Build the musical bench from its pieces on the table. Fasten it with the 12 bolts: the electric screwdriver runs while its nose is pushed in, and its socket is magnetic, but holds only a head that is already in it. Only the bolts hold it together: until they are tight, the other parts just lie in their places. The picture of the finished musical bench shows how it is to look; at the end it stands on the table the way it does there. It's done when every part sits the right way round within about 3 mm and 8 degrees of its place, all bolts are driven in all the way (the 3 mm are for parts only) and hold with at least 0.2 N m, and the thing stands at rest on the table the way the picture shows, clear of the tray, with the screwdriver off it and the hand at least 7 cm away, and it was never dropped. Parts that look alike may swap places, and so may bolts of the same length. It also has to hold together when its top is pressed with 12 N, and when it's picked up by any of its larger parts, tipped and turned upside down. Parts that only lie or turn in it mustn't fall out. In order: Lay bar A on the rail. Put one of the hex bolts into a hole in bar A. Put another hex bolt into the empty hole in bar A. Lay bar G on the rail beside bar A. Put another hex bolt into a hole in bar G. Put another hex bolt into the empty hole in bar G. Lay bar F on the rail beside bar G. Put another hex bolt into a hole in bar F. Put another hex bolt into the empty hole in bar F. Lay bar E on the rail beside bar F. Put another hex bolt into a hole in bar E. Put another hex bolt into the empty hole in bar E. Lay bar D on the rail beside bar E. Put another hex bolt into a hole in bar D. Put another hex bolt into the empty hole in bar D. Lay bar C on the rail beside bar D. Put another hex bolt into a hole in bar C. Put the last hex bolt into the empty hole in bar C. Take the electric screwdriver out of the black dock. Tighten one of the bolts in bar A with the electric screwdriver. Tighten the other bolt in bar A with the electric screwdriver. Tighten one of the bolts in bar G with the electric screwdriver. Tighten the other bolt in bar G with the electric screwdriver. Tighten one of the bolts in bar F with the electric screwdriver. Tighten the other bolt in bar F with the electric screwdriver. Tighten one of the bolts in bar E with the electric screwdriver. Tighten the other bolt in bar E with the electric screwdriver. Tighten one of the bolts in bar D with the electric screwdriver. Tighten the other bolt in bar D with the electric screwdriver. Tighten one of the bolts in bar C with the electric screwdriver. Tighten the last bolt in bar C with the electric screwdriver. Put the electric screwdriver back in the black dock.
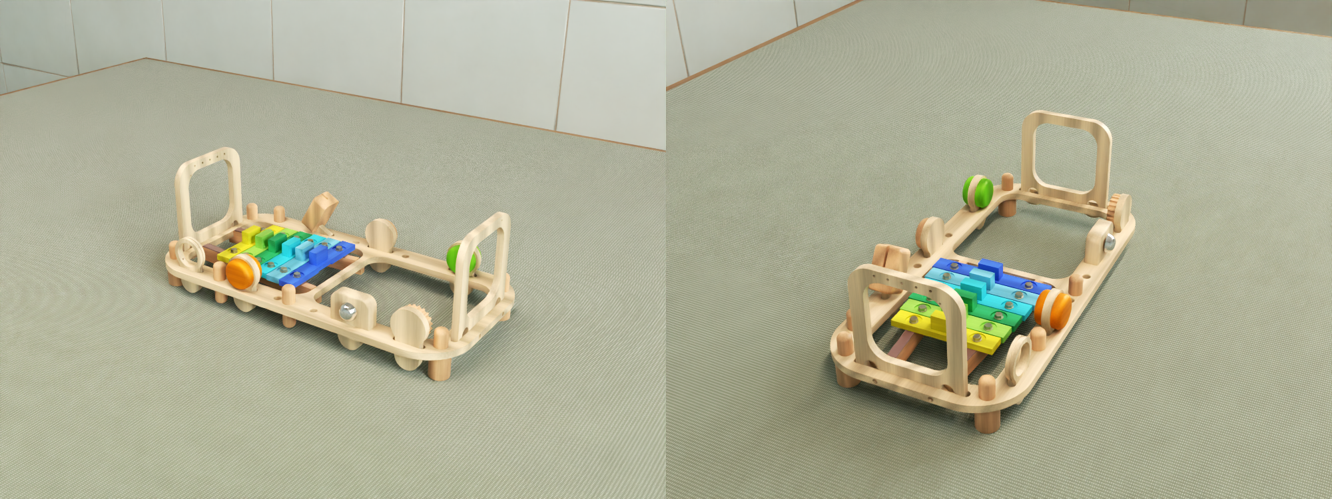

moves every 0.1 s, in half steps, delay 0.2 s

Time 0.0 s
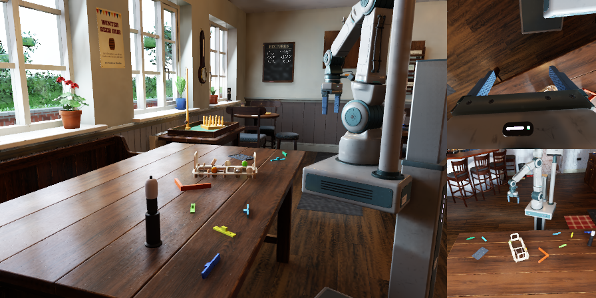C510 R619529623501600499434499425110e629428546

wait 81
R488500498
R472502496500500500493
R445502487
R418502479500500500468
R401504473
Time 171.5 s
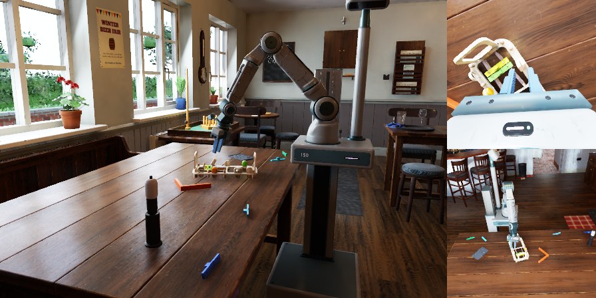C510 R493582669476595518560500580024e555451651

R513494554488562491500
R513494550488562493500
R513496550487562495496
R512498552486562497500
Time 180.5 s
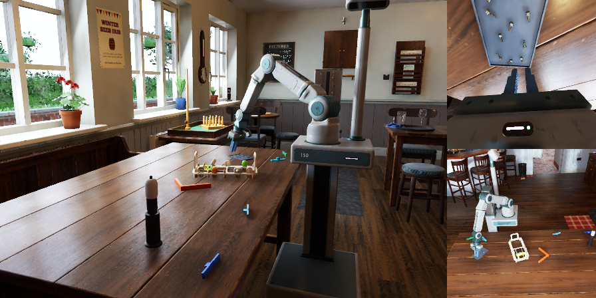C510 R514598756475594522432499427014e564471703

R504504495516498519500
R504506495520498525500
R504504495524498526500e533506530
R506504496526498527500
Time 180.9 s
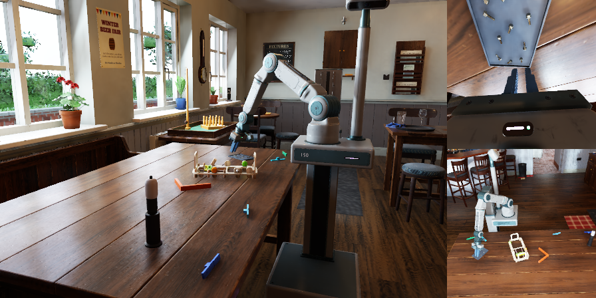C510 R515599755464588532433499426014e569470706

R506506496526498527500
R504506495522498526500
R501504496519498522500
R501504498514498518500
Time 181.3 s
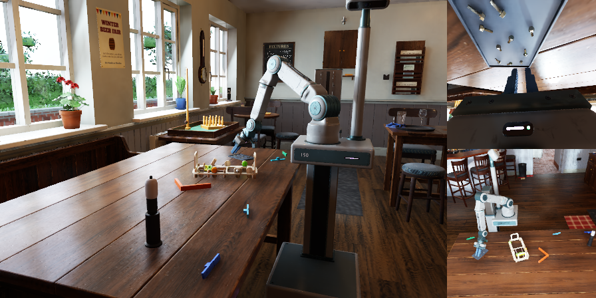C510 R515600755450574544434500425014e574473712

R501504498510498513500
R501504498
R501506498501500503500
R502508501
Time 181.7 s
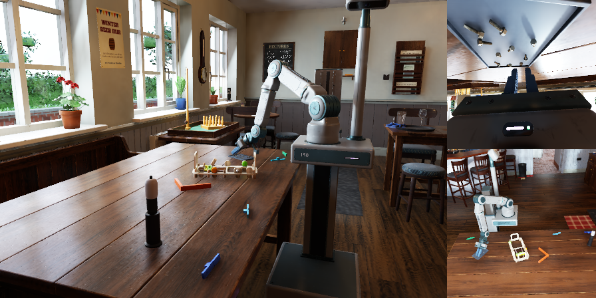C510 R515600754441563550435499424014e576479717

R502508501
R500508500
R500508500
R500508500
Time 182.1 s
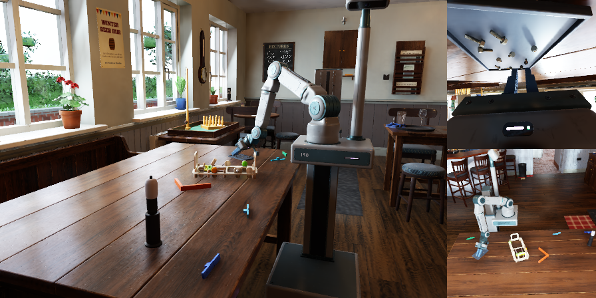C510 R516602754441563550435499424014e576480718

R502506501
hold
hold
R500502500500500500496
